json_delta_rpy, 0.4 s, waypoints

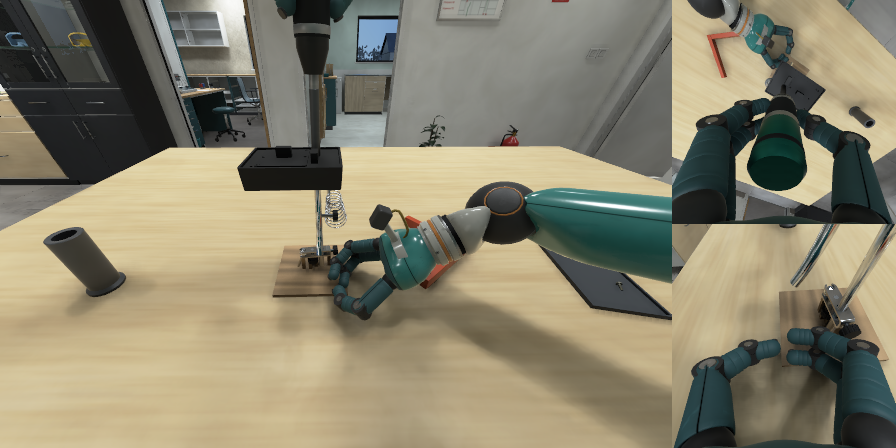R 414 4 17, 0 83 -56, 100 1 1, 5, tips 0 -12 129, 12 11 131, -12 10 128. L 467 25 336, 0 -1 -100, -51 86 -1, 24, tips 0 20 144, 12 -22 146, -12 -21 145. Base. Head 0 35. Camera 194 0 286, 82 0 -57, 0 -100 0

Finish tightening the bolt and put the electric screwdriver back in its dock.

{"right": {"position": {"x": -1.2, "y": 0.0, "z": -17.8}, "rotation": {"roll": -0.1, "pitch": 1.1, "yaw": 0.2}, "grip": 0.14, "thumb": {"thumb_x": 0.0, "thumb_y": 0.5, "thumb_z": -0.2}, "index": {"index_x": 0.0, "index_y": -0.5, "index_z": 0.0}, "middle": {"middle_x": 0.0, "middle_y": 23.0, "middle_z": 13.0}}, "left": {"position": {"x": 1.8, "y": 0.7, "z": -0.6}, "rotation": {"roll": 0.2, "pitch": 0.3, "yaw": -0.4}, "grip": 0.08, "thumb": {"thumb_x": 0.0, "thumb_y": -24.0, "thumb_z": -11.6}, "index": {"index_x": 0.0, "index_y": 21.8, "index_z": -8.0}, "middle": {"middle_x": 0.0, "middle_y": 19.0, "middle_z": -6.0}}, "base": {"forward": -0.3, "left": 0.4, "turn_left": 0.0}}
